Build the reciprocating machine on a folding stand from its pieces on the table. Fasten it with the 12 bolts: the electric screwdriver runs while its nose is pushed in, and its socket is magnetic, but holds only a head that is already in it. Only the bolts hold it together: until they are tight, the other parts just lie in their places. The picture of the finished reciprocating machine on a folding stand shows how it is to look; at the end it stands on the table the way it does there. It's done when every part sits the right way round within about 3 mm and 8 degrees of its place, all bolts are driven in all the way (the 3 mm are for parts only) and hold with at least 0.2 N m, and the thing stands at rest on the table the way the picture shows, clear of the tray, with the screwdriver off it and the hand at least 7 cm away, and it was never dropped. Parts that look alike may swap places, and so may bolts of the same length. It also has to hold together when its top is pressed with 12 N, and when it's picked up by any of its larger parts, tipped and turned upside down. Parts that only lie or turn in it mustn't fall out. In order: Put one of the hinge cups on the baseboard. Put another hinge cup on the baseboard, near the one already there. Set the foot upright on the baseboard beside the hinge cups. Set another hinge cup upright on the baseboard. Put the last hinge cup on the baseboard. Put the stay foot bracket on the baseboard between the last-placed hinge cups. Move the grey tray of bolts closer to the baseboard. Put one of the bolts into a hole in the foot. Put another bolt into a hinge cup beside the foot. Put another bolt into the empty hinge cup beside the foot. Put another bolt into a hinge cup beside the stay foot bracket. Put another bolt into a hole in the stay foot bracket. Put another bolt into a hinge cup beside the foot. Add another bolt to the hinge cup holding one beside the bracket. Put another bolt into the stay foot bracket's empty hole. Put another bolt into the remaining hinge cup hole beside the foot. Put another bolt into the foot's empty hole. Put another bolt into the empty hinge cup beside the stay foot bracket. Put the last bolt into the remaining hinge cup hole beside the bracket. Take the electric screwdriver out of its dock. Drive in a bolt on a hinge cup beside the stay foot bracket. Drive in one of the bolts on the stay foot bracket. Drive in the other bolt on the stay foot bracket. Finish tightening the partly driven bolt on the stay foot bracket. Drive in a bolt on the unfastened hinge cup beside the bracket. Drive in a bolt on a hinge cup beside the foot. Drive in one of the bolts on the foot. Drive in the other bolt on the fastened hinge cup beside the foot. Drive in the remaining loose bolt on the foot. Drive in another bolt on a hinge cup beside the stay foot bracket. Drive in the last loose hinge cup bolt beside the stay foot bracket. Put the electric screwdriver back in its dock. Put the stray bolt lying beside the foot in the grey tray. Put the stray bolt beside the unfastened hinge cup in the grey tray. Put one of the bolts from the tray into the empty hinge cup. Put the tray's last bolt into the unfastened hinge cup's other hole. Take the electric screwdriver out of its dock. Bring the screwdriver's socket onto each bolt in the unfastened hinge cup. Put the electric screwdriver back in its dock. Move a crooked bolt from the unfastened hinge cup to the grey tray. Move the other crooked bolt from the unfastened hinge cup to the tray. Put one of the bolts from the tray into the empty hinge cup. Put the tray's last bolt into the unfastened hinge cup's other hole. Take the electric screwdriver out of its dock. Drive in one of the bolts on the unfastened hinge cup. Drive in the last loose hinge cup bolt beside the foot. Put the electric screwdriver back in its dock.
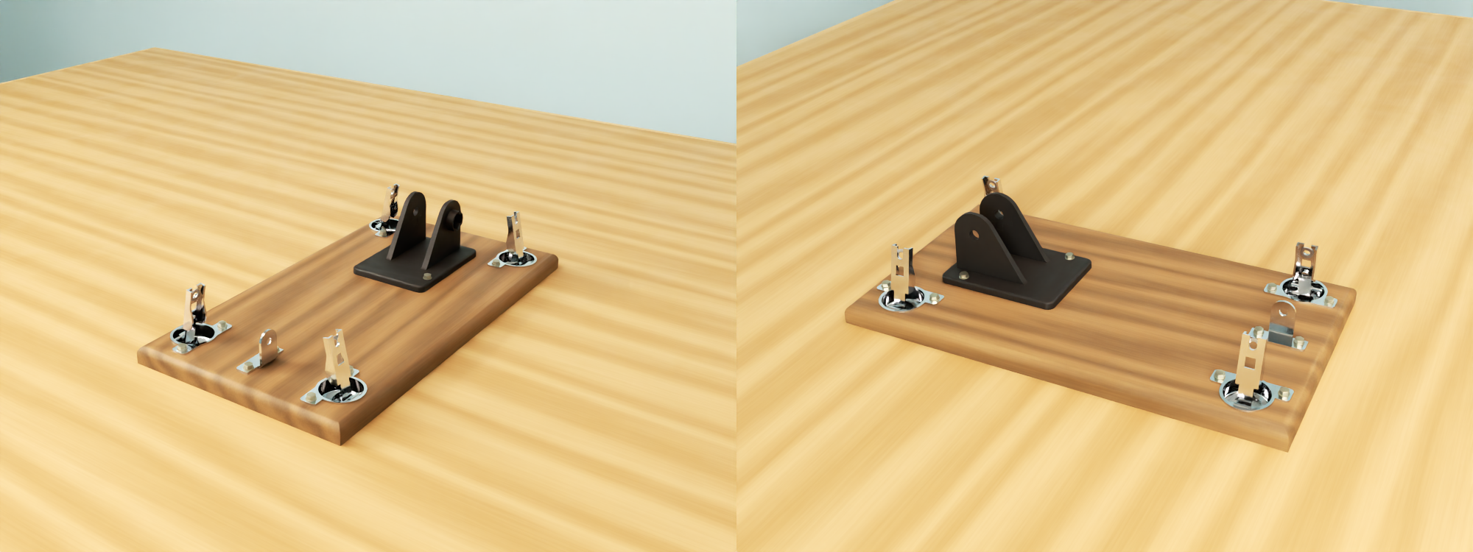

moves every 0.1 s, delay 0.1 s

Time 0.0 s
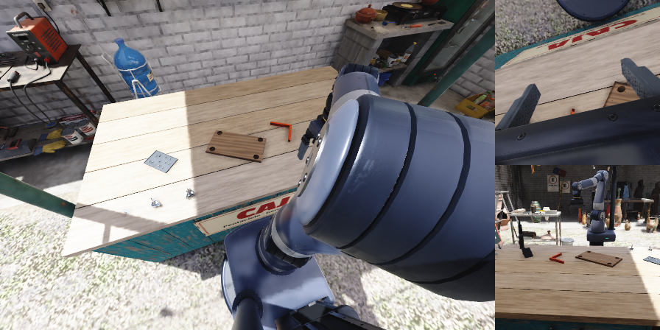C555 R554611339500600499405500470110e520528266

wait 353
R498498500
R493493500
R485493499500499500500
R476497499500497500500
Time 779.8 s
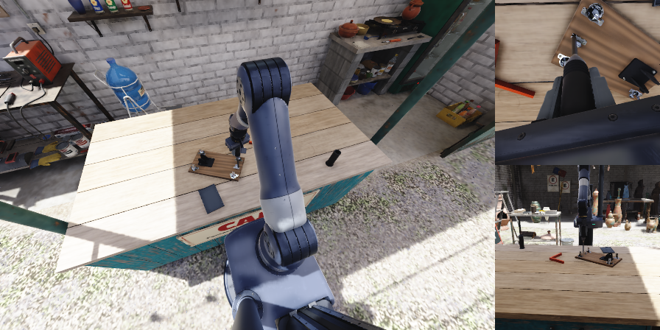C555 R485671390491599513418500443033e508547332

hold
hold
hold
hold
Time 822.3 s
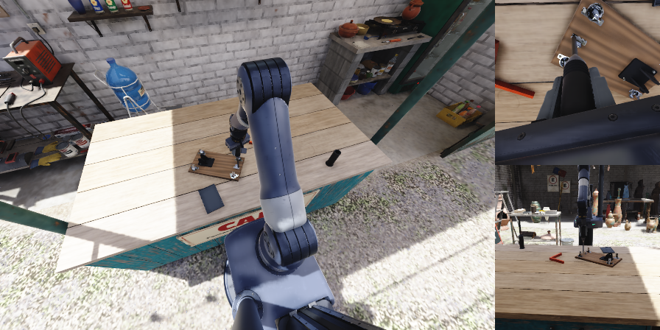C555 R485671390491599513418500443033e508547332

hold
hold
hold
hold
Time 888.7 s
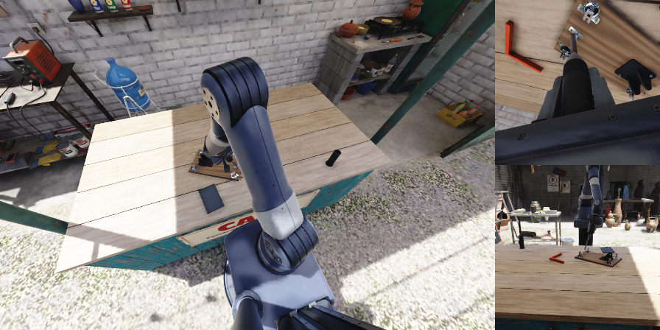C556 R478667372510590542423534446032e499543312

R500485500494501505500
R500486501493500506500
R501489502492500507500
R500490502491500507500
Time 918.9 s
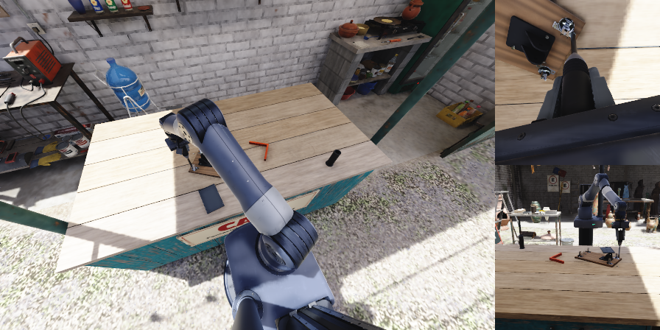C556 R418674385489598516418500442032e475571325

hold
hold
R501504499
hold
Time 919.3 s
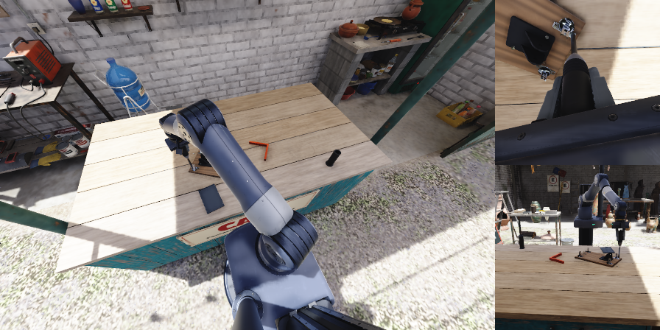C556 R417674385489598516418501442032e475572325

hold
hold
hold
hold
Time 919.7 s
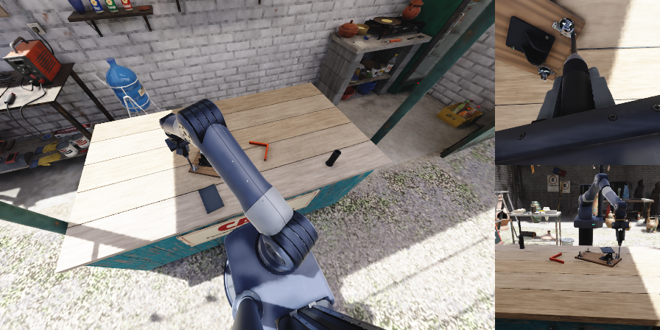C556 R418675385489598516418501442032e475572325

hold
hold
hold
hold
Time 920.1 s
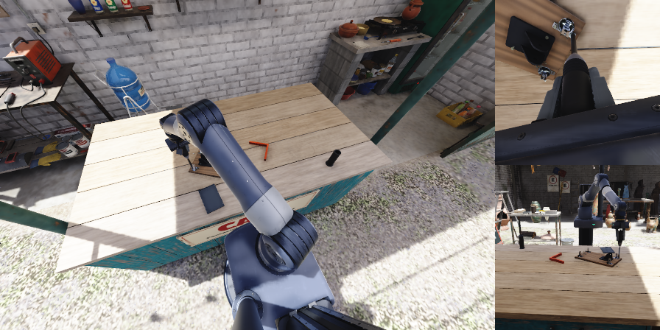C556 R418675385489598516418501442032e475572325

R501504500
hold
hold
hold
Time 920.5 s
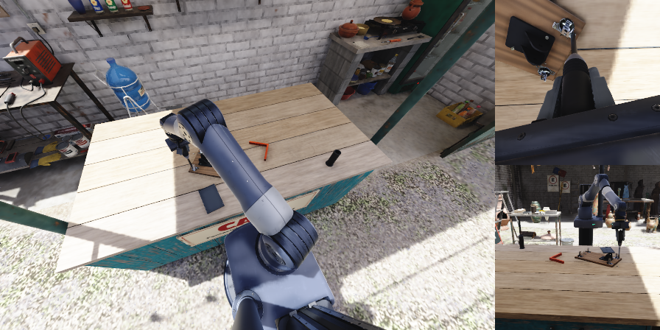C556 R418675385489598516418500442032e475572325

hold
hold
hold
R500503499
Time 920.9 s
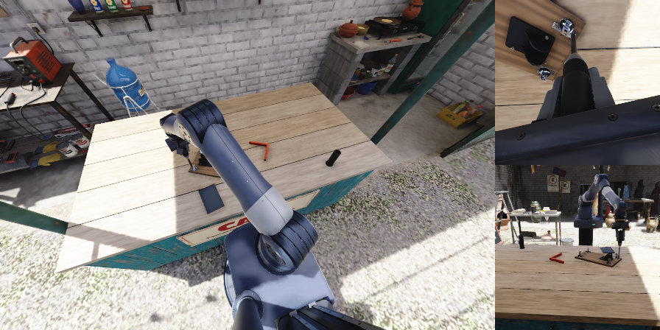C556 R418675385489598516418500442032e475572325

hold
hold
hold
hold
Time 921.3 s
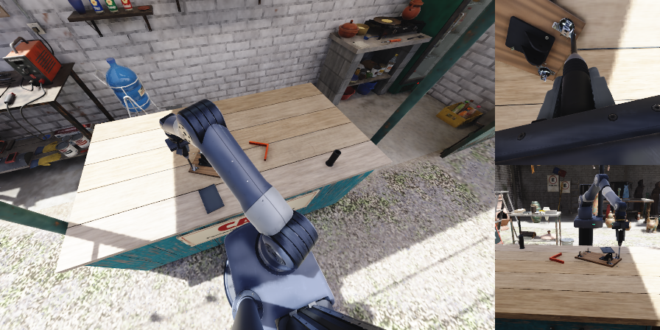C556 R417675385490598516418501442032e475572325

hold
hold
hold
R500504499
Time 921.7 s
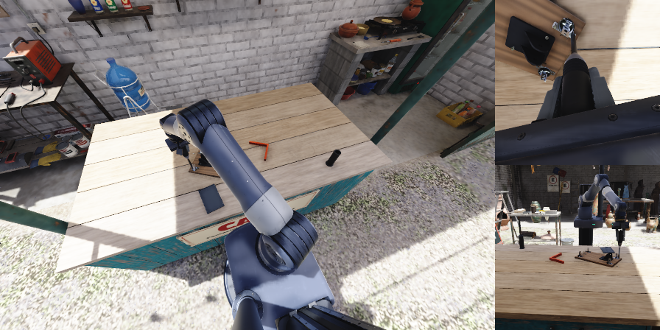C556 R417675385490598516418501442032e475572325

hold
hold
hold
R501503499
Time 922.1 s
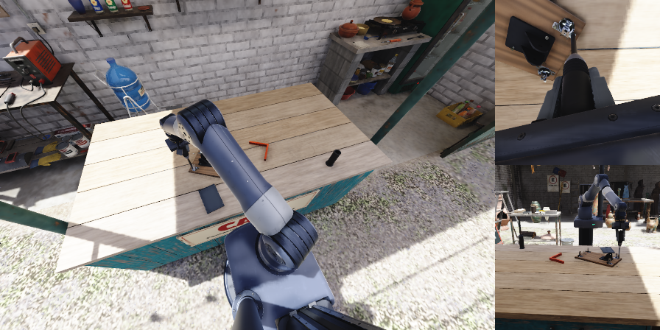C556 R417675385490598516418501442032e475572325

hold
hold
R500504499
hold
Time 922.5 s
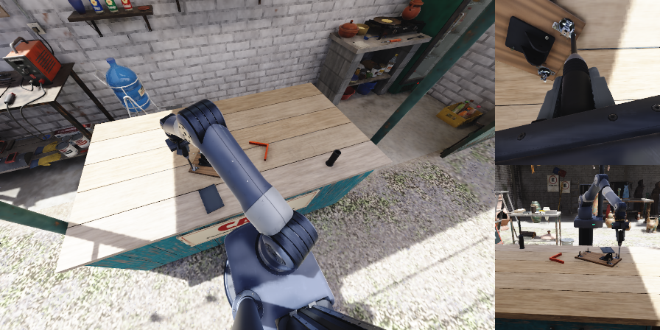C556 R418675385489598516418501442032e475572325

hold
hold
hold
hold
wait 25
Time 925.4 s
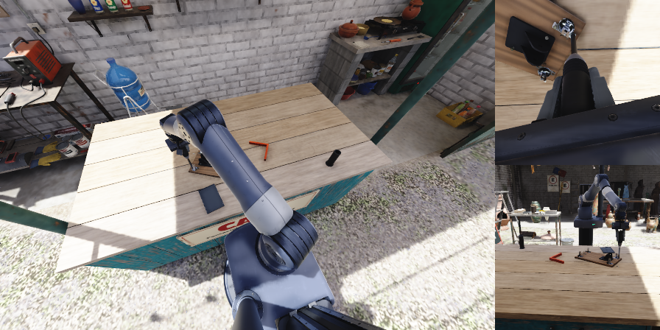C556 R417675385490598516418501442032e475572325

hold
R501501500499500502500
R502498501498500502500
R503499504496500503500
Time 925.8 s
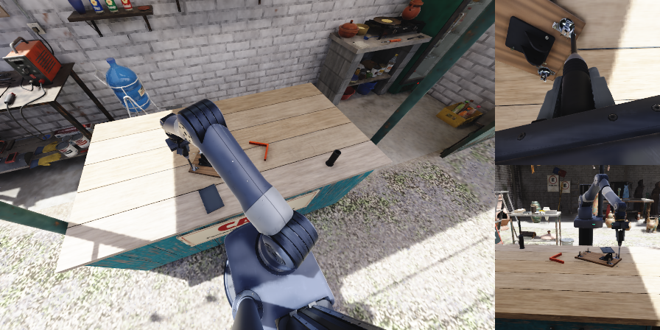C556 R418675386489598515418500442032e475572326

R504500507493500504500
R506501511490500506500
R507502513489500507500
R507503513488500507500
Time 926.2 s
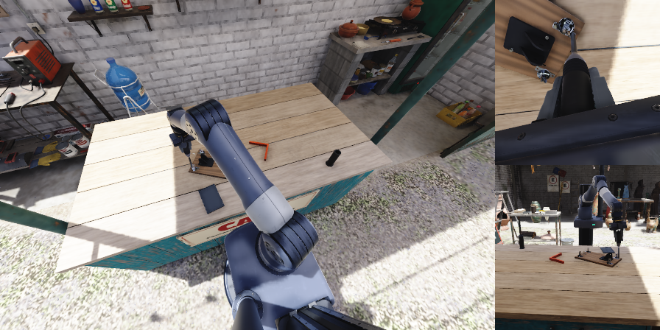C556 R420675390483599503419488443032e478575330

R507504513488500507500
R507504512489501507500
R506504511491501506500
R504503508493500504500
